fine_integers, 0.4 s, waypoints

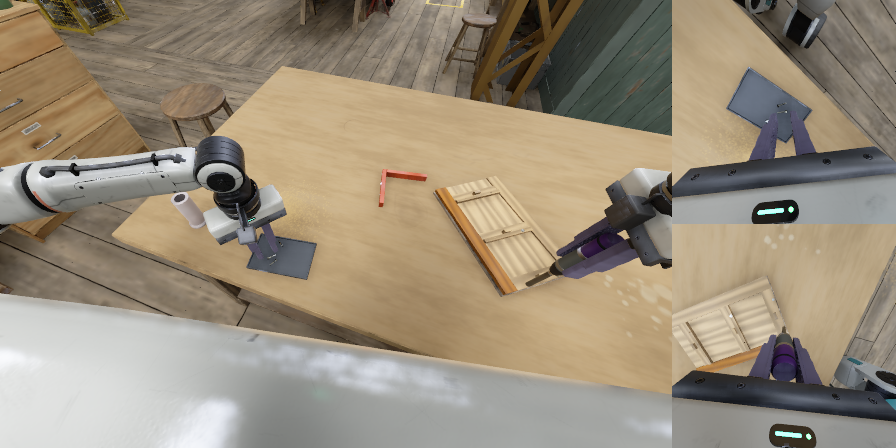R 375 -381 140, 0 -2 -100, -100 9 0, 29. L 369 205 41, 1 0 -100, -63 78 0, 24. Base. Camera 139 11 536, 54 8 -84, 14 -99 0
37548,-38121,13971,21175,-23096,204,2943,36919,20518,4144,-10508,29547,-10,2387,0,0,0

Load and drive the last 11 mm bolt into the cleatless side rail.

37553,-38242,13357,21134,-23069,191,0,36871,20424,4049,-10508,29552,8,2387,0,0,-4
